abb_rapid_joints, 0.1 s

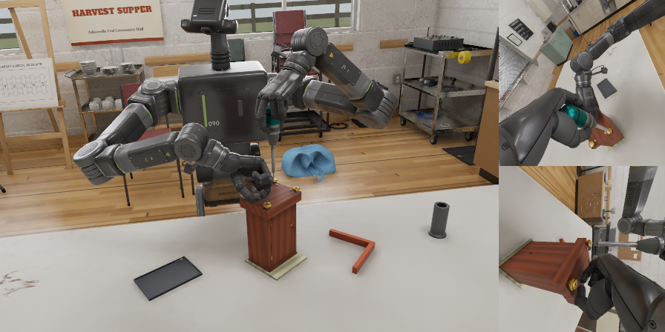R joints 75 29 -66 100 91 -53 -78, 499 51 199, 58 40 -71, -57 82 0, 0, tips 17 37 106, 19 57 108, 6 44 74, -10 40 66, -21 39 60. L joints 88 39 -43 114 93 -93 14, 407 97 353, 2 -3 -100, -50 86 -4, 27, tips 15 -26 124, 24 -68 125, 7 -69 125, -10 -43 56, -22 -42 51. Torso joints 246. Base. Camera 1331 -71 654, -91 10 -40, 13 99 -5
T_ROB_R: MoveAbsJ [74.8,28.7,-65.9,100.2,91.2,-53.3,-78.0], vmax, fine, tool0;
T_ROB_R: g_MoveTo 0.0;
T_ROB_R: Set_thumb [17.5,37.1,106.3];
T_ROB_R: Set_index [18.7,56.8,107.7];
T_ROB_R: Set_middle [6.1,43.6,74.2];
T_ROB_R: Set_ring [-9.6,40.4,65.8];
T_ROB_R: Set_little [-21.2,38.8,59.8];
T_ROB_L: MoveAbsJ [87.5,38.9,-42.9,114.3,92.8,-93.1,13.7], vmax, fine, tool0;
T_ROB_L: g_MoveTo 27.5;
T_ROB_L: Set_thumb [15.5,-26.4,123.9];
T_ROB_L: Set_index [24.0,-68.5,124.9];
T_ROB_L: Set_middle [6.6,-69.3,125.0];
T_ROB_L: Set_ring [-10.1,-42.8,55.6];
T_ROB_L: Set_little [-21.8,-41.6,51.1];
Set_torso [245.6];
Set_base [0.0,0.0,0.0];

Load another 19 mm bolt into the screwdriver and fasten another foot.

T_ROB_R: Set_thumb [17.8,37.1,106.4];
T_ROB_R: Set_index [18.6,56.8,107.6];
T_ROB_R: Set_middle [6.0,43.8,74.3];
T_ROB_R: Set_ring [-9.6,40.5,65.8];
T_ROB_R: Set_little [-21.1,38.9,59.5];
T_ROB_L: MoveAbsJ [87.4,39.0,-43.0,114.4,92.7,-93.0,13.6], vmax, fine, tool0;
T_ROB_L: g_MoveTo 12.2;
T_ROB_L: Set_thumb [17.0,-41.4,119.9];
T_ROB_L: Set_index [23.1,-61.7,123.0];
T_ROB_L: Set_middle [6.0,-61.3,121.9];
T_ROB_L: Set_ring [-10.6,-42.2,55.9];
T_ROB_L: Set_little [-21.4,-41.6,51.2];
